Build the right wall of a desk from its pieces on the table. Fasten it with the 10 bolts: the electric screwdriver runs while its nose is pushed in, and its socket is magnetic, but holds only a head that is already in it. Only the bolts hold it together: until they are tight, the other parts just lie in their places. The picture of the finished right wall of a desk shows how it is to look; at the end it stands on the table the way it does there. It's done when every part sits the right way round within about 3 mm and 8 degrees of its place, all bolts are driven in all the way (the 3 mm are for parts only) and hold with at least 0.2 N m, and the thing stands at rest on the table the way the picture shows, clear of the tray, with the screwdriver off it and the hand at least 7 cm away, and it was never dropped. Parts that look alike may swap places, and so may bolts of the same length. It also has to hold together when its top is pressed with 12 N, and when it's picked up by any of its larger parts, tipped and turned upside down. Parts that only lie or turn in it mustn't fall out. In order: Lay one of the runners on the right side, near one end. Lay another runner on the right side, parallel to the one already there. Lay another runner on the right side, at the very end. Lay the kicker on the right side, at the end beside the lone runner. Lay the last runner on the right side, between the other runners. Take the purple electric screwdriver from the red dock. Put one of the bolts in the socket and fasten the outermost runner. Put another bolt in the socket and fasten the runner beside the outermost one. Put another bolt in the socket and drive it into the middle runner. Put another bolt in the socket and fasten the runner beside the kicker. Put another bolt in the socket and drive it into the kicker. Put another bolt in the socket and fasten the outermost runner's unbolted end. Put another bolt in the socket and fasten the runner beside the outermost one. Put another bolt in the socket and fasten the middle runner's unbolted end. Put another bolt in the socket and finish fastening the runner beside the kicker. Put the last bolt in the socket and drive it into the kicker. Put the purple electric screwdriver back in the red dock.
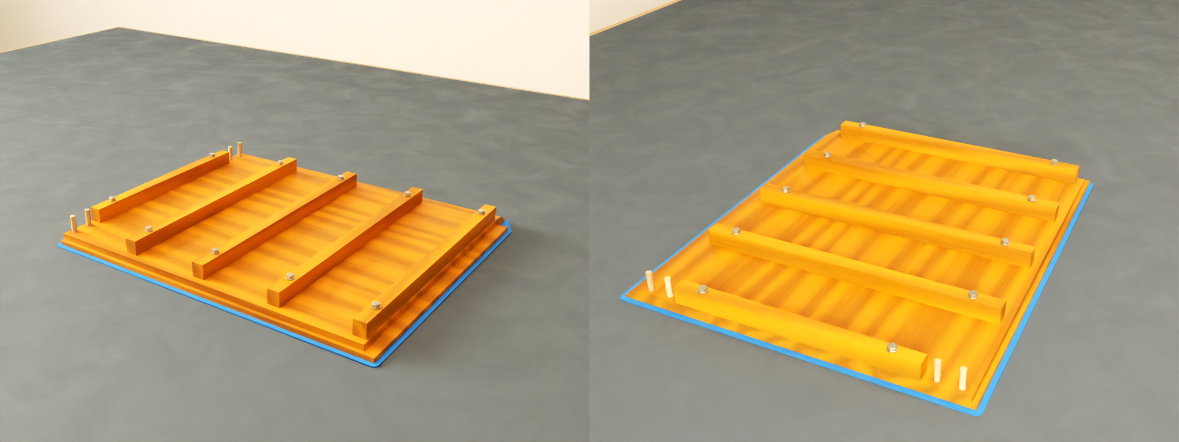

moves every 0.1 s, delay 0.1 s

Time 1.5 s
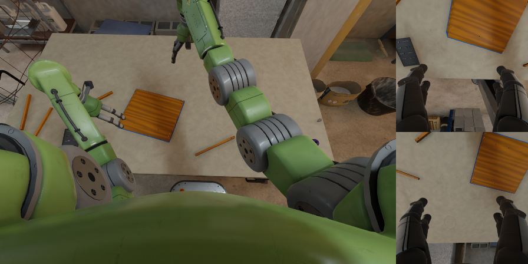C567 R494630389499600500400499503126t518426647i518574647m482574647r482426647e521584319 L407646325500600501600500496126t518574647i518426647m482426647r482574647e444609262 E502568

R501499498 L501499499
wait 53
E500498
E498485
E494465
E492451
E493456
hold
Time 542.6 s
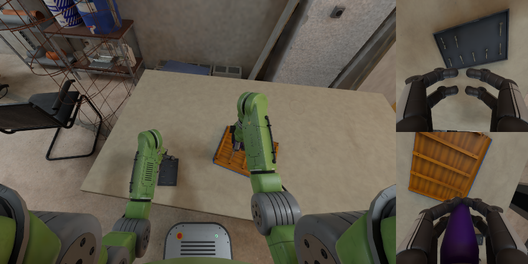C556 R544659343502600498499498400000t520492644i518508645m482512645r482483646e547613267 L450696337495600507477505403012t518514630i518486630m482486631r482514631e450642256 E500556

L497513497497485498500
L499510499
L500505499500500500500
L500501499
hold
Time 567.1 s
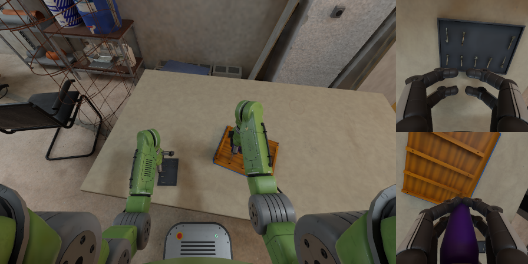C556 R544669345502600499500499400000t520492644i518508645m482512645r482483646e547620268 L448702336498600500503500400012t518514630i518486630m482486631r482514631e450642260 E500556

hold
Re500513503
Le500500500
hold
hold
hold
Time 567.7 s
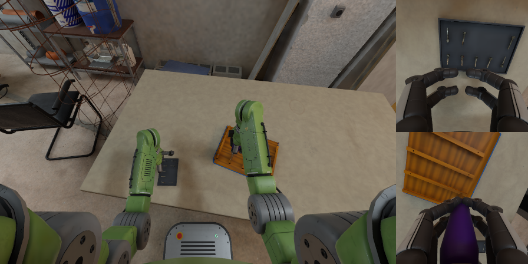C556 R544669345502600499500499400000t520492644i518508645m482512645r482482646e547622268 L448701336498600500503500400012t518514630i518486630m482486631r482514631e450642260 E500556

R500500498
hold
hold
hold
R500499499
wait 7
Re500507503
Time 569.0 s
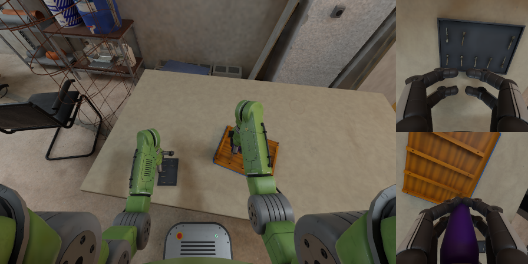C556 R544669345502600499500499400000t520492644i518508645m482512645r482482646e547622268 L448701336498600500503500400012t518514630i518486630m482486631r482514631e450642260 E500556

Le500500500
hold
hold
hold
R500499499
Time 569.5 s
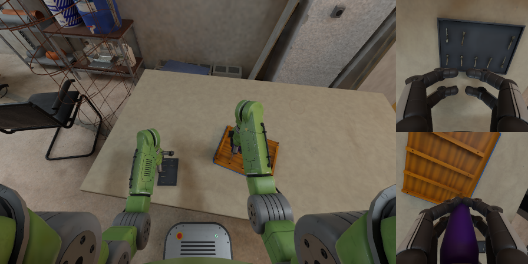C556 R544669345502600499500499400000t520492644i518508645m482512645r482482646e547623268 L448701336498600500503500400012t518514630i518486630m482486631r482514631e450642260 E500556

hold
hold
hold
hold
hold
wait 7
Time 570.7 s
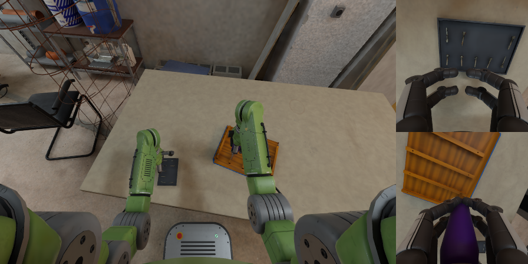C556 R544669345502600499500499400000t520492644i518508645m482512645r482482646e547623268 L448701336498600500503500400012t518514630i518486630m482486631r482514631e450642260 E500556

hold
hold
hold
hold
hold
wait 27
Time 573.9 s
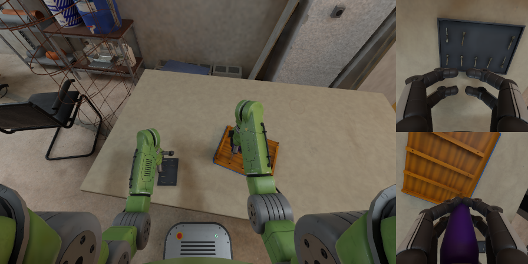C556 R544669345502600499500499400000t520492644i518508645m482512645r482482646e547623268 L448701336498600500503500400012t518514630i518486630m482486631r482514631e450642260 E500556

hold
hold
hold
hold
hold
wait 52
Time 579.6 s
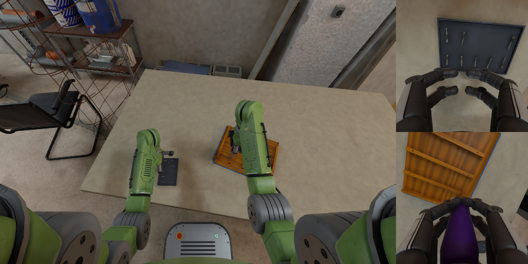C556 R544669345502600499500499400000t520492644i518508645m482512645r482482646e547623268 L448701336498600500503500400012t518514630i518486630m482486631r482514631e450642260 E500556

hold
hold
hold
hold
hold
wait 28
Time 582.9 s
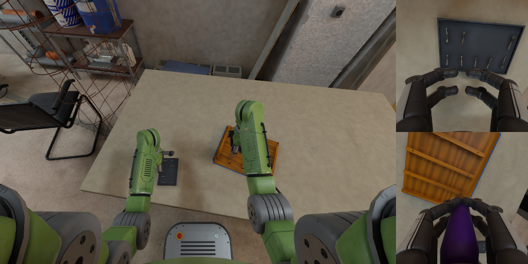C556 R544669345502600499500499400000t520492644i518508645m482512645r482482646e547623268 L448701336498600500503500400012t518514630i518486630m482486631r482514631e450642260 E500556

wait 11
R500498499
R500496499
R499496500
hold
hold
R500499499
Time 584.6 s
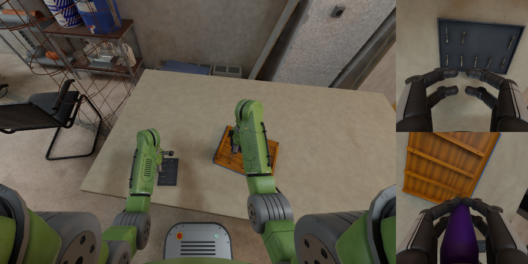C556 R544668345502600499500499400000t520492644i518508645m482512645r482483646e547623269 L448701336498600500503500400012t518514630i518486630m482486631r482514631e450642259 E500556

hold
R500500499
R500500499
R500500499
hold
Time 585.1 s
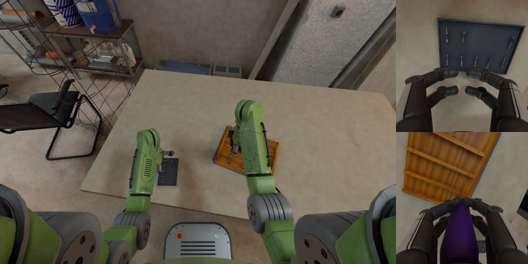C556 R544669345502600499500499400000t520492644i518508645m482512645r482482646e547623269 L448701336498600500503500400012t518514630i518486630m482486631r482514631e450642260 E500556

hold
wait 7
Re500507502
Le500500500
hold
hold
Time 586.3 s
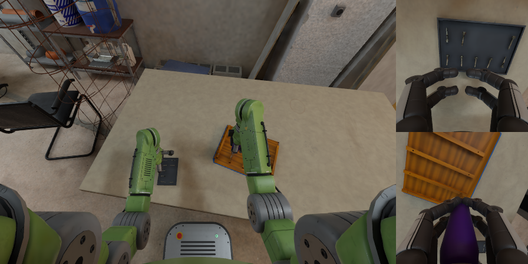C556 R544668345502600499500499400000t520492644i518508645m482512645r482482646e547623269 L448700336498600500503500400012t518514630i518486630m482486631r482514631e450641260 E500556

hold
hold
hold
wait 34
R500499499
R500496499
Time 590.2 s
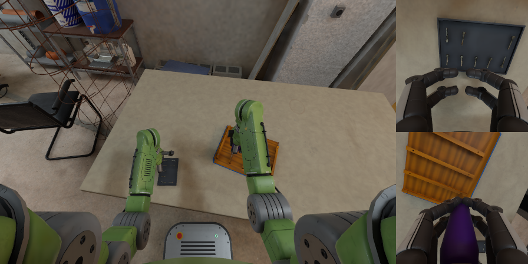C556 R544668345502600499500499400000t520492644i518508645m482512645r482482646e547624269 L448701336498600500503500400012t518514630i518486630m482486631r482514631e450641260 E500556

hold
hold
R501498499
hold
R500499499
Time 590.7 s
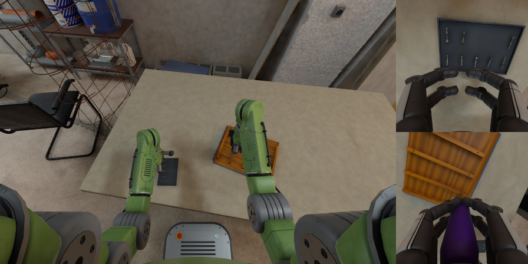C556 R544668345502600499500499400000t520492644i518508645m482512645r482482646e547624269 L448701336498600500503500400012t518514630i518486630m482486631r482514631e450641259 E500556

R500500499
R500500499
R500500499
R500500499
hold
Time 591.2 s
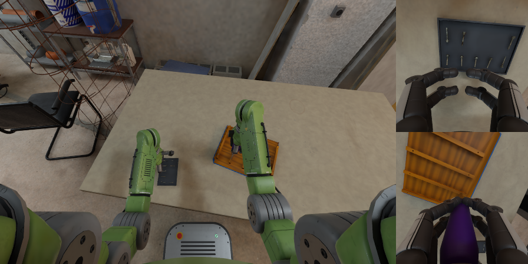C556 R544668345502600499500499400000t520492644i518508645m482512645r482483646e547624269 L448701336498600500503500400012t518514630i518486630m482486631r482514631e450641260 E500556

R500500499
hold
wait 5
Re500505501
hold
hold
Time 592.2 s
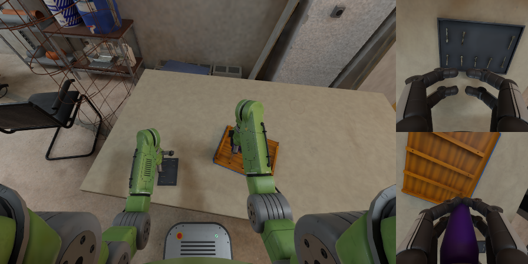C556 R544668345502600499500499400000t520492644i518508645m482512645r482483646e547624269 L448700336498600500503500400012t518514630i518486630m482486631r482514631e450641260 E500556

R500500499
hold
hold
hold
hold
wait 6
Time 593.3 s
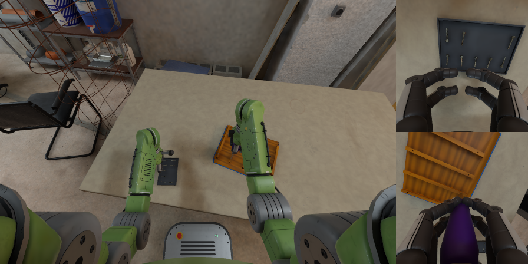C556 R544667345502600499500499400000t520492644i518508645m482512645r482482646e547624269 L448700336498600500503500400012t518514630i518486630m482486631r482514631e450641260 E500556

hold
hold
hold
hold
hold
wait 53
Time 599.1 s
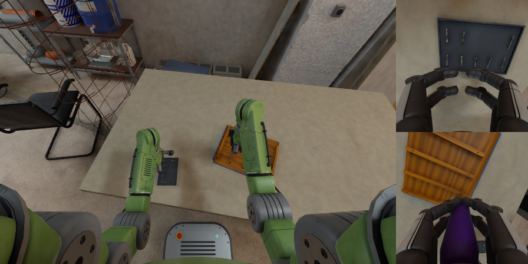C556 R544667345502600499500499400000t520492644i518508645m482512645r482482646e547624269 L448700336498600500503500400012t518514630i518486630m482486631r482514631e450641260 E500556

hold
hold
hold
hold
hold
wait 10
